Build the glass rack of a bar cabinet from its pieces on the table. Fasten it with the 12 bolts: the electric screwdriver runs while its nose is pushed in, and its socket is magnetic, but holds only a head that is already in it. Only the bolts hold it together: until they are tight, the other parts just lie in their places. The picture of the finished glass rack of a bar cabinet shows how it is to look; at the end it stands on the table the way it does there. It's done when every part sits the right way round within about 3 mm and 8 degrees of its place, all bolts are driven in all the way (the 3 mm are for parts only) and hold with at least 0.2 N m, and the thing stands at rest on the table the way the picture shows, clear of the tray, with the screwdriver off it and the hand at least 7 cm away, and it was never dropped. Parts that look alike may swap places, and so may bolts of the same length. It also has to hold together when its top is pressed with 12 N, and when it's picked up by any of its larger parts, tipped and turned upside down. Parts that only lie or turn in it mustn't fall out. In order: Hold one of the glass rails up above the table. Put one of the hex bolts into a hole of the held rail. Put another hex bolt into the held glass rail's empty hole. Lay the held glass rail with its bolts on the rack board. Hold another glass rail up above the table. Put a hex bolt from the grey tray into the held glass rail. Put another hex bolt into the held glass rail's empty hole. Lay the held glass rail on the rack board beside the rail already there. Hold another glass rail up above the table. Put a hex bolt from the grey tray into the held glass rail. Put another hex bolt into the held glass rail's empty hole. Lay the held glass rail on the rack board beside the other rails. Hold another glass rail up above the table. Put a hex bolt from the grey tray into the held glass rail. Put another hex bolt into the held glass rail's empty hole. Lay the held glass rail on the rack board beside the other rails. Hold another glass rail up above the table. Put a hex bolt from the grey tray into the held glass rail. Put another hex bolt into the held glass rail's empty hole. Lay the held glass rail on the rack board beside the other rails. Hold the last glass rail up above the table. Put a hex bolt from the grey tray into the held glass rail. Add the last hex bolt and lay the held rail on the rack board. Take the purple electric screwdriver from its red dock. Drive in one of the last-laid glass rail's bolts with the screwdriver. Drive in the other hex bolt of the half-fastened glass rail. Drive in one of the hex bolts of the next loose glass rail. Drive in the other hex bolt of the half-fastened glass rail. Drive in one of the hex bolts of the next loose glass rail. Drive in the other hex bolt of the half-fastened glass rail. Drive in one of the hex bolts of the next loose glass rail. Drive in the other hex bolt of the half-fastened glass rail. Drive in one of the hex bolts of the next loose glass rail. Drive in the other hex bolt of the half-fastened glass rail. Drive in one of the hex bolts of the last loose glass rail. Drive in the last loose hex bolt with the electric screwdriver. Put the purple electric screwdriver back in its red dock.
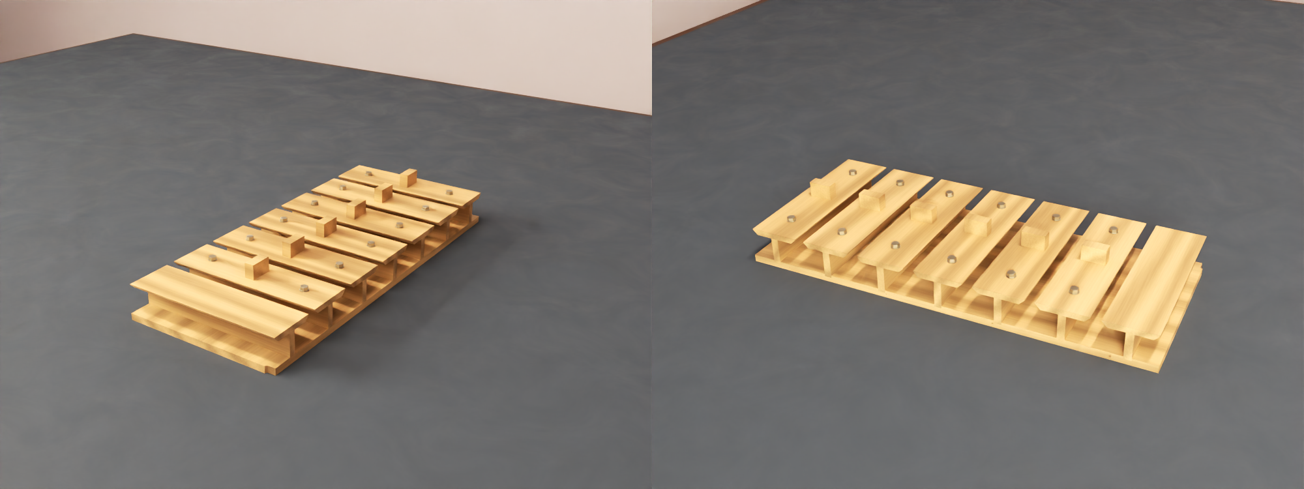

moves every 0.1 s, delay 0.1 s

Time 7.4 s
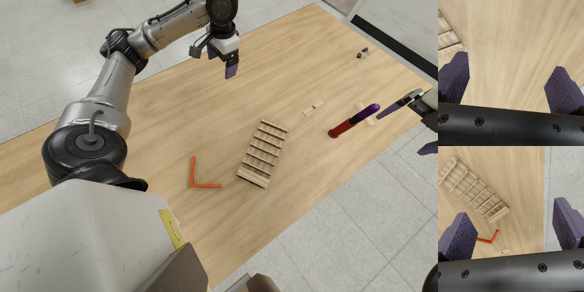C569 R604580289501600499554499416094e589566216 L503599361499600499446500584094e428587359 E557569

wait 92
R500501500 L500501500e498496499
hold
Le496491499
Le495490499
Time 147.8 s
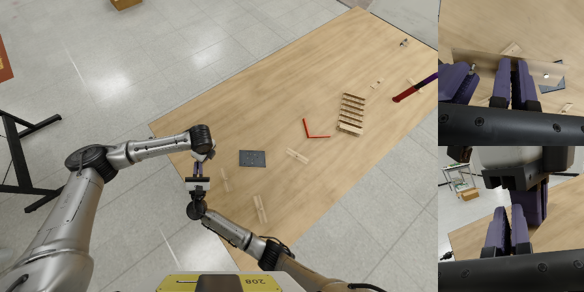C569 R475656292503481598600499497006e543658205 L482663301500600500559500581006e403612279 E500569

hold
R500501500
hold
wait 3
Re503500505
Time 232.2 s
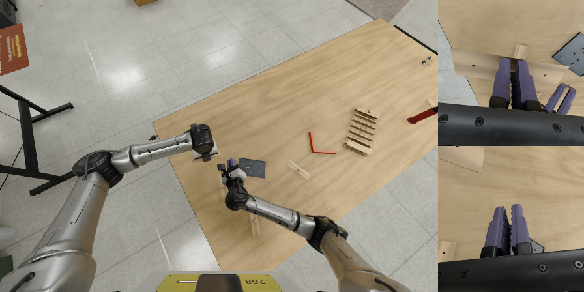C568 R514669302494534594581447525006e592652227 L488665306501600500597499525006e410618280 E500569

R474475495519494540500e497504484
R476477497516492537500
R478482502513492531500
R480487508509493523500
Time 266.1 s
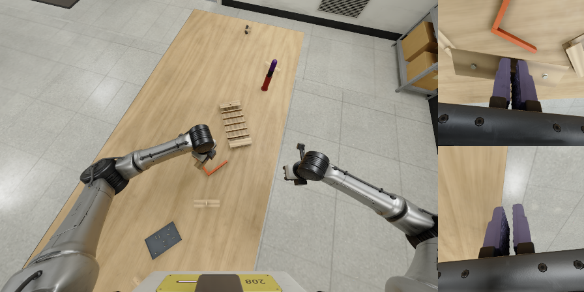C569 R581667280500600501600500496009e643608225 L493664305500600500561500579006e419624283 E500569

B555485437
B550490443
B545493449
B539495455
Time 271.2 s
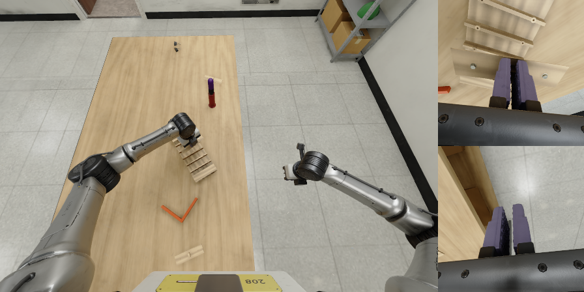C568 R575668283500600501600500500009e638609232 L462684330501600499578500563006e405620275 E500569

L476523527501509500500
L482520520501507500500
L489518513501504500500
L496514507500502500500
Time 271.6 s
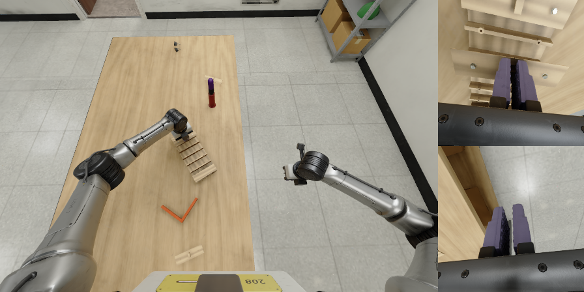C568 R575668283500600501600500500009e638609232 L453693340501600500584499554006e410621277 E500569

L500509502
L501504500
hold
hold
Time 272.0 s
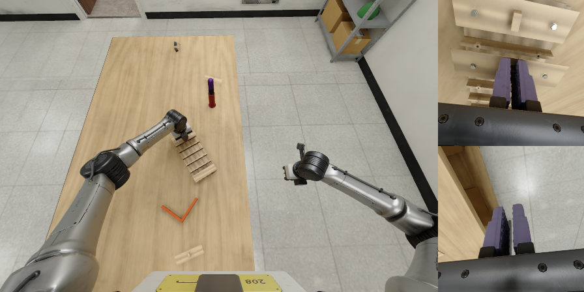C568 R575668283500600501600500500009e638609232 L452697341501600499585500553006e411621277 E500569

hold
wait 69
L500503501
L499508501
L499512500
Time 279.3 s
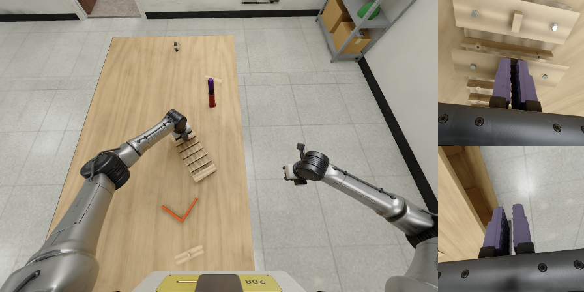C568 R575668283500600501600500500009e638609232 L452698341501600499585500553006e412622277 E500569

L498512500
L498509500500501501500
L499506501
L500503500500500500500
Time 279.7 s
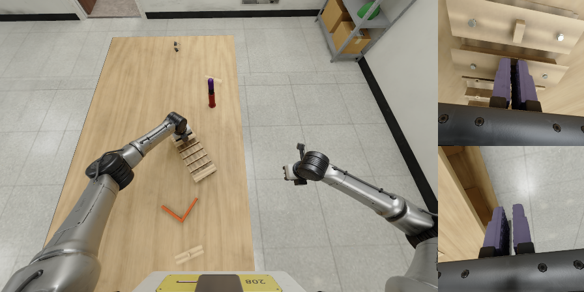C568 R575668283500600501600500500009e638609232 L451702341500600499585500552006e415623277 E500569

L500501500
hold
hold
hold
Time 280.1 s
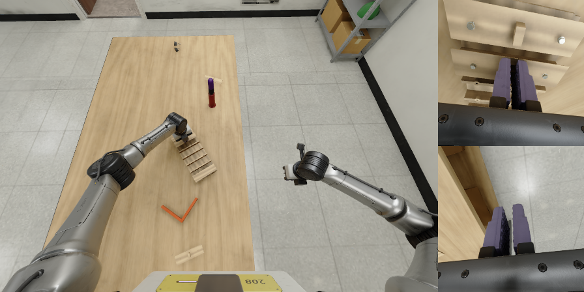C568 R575668283500600501600500500009e638609232 L451703342500600499585500553006e415623277 E500569

Le501504497
hold
hold
hold
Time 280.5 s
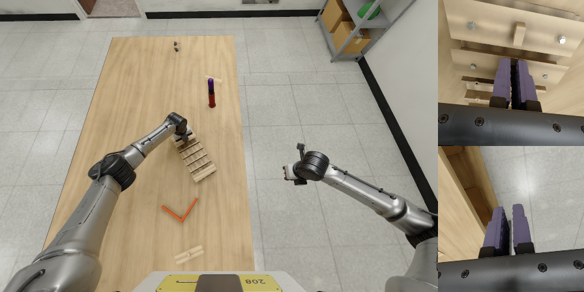C568 R575668283500600501600500500009e638609232 L451702341500600499585500553006e415624276 E500569

hold
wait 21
L500500500500500501500
hold
hold
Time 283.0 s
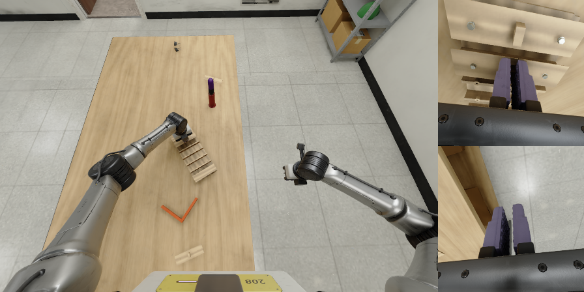C568 R575668283500600501600500500009e638609232 L451702342500600499585501553006e415624276 E500569

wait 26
L500501500
L500502500
L501502500
L501502500
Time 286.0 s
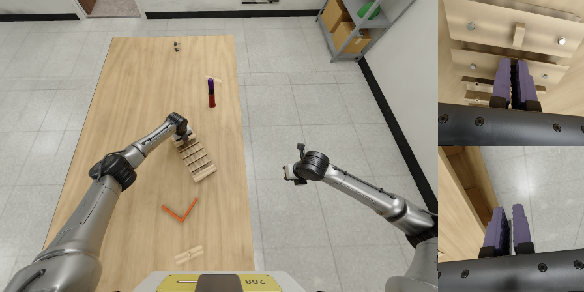C568 R575668283500600501600500500009e638609232 L451703342500600499585501553006e416624276 E500569

L500502500
L499503500
hold
L500502500500500500514
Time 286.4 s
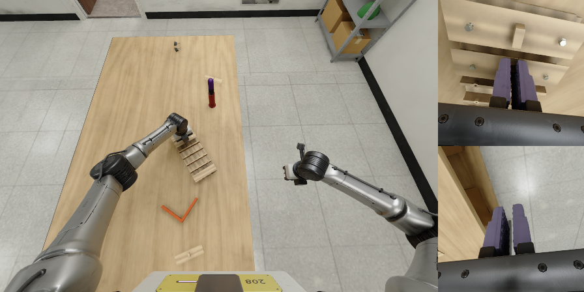C568 R575668283500600501600500500009e638609232 L451704342500600499585501553006e417625276 E500569

L501501500500500500507
hold
hold
hold
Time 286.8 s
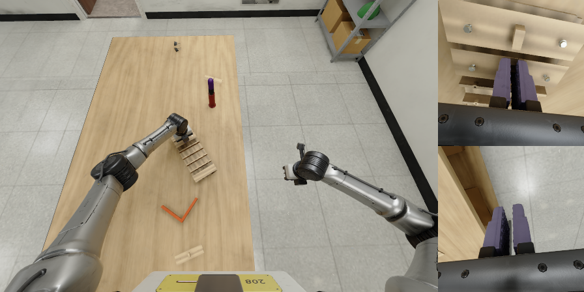C568 R575668283500600501600500500009e638609232 L452704342500600499585501553014e417625276 E500569

hold
hold
hold
hold
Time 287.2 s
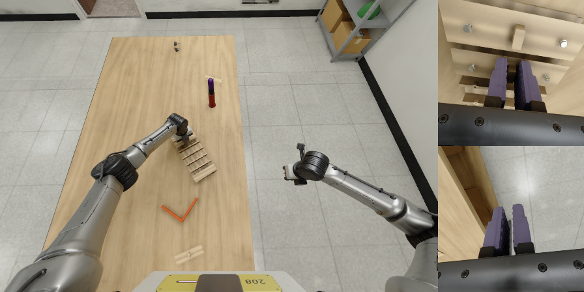C568 R575668283500600501600500500009e638609232 L452704342500600499585501553013e417625276 E500569

hold
hold
Le504510493
hold
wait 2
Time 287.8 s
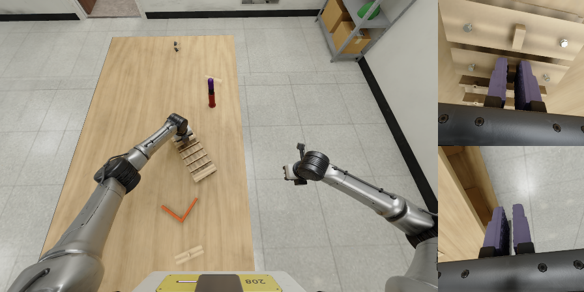C568 R575668283500600501600500500009e638609232 L452704341500600499585501553013e418627274 E500569

hold
hold
hold
hold
